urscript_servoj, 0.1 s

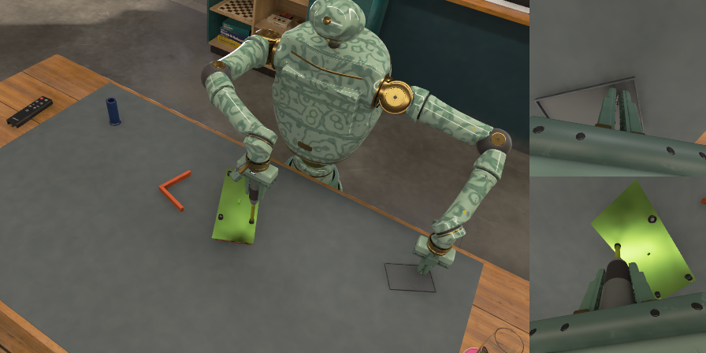R joints 107 4 -98 70 133 -104 97, 539 12 971, -1 0 -100, 0 -100 0, 33. L joints 42 91 -67 99 103 -65 -149, 341 545 775, 0 0 -100, -7 100 0, 8. Torso joints 280. Base. Camera 1310 405 1930, -63 -30 -71, -51 85 9
servoj([1.8695, 0.0784, -1.7018, 1.2229, 2.3186, -1.8211, 1.7016]) # right
rq_move(178) # right
servoj([0.7343, 1.5920, -1.1645, 1.7260, 1.7941, -1.1387, -2.5942]) # left
rq_move(237) # left
set_torso([0.280])
set_base([0.000, 0.000, 0.0000])

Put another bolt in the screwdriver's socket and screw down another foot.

servoj([1.8606, 0.0797, -1.7018, 1.2218, 2.3105, -1.8129, 1.6958]) # right
rq_move(201) # right
servoj([0.7347, 1.5905, -1.1640, 1.7236, 1.7951, -1.1398, -2.5955]) # left
rq_move(255) # left
set_base([0.000, 0.000, 0.0001])
